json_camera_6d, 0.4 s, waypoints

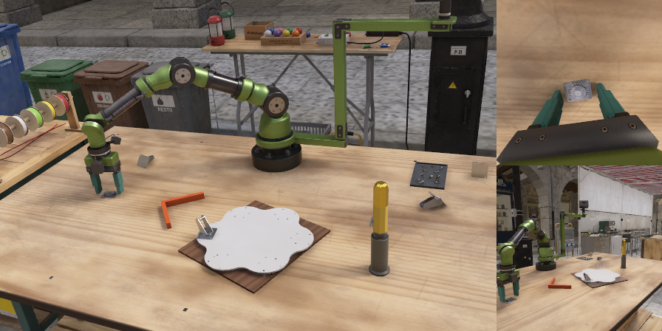R -445 75 1631, 10 89 45, 98 -1 -20, 64. Camera 783, -10 -89 -45
{"arm": {"position": [-0.445, 0.075, 1.631], "rotation": [0.172, -0.461, 0.871, 0.980, -0.007, -0.197], "gripper": 0.064}}

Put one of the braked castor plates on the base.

{"arm": {"position": [-0.445, 0.085, 1.635], "rotation": [0.172, -0.460, 0.871, 0.980, -0.007, -0.197], "gripper": 0.064}}
